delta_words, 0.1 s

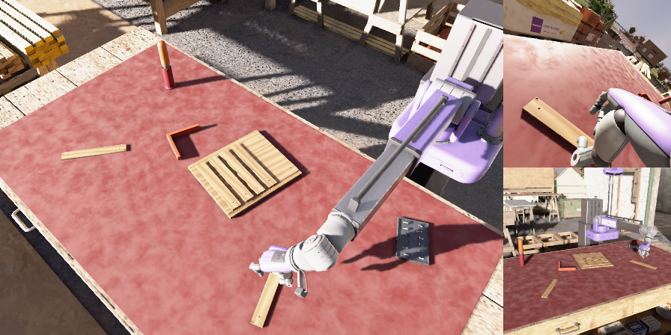R 51 1028 442, 3 100 -2, -93 3 37, 24, tips 16 18 106, 16 78 106, 7 36 87, -9 31 78, -18 32 70. Base. Camera 1092, 0 77 63, 100 0 0

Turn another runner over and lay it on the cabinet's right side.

R right 1 down 3 tipaway 0 close 1t499500500i500500500m500500500r500500500l501500500 B500500500
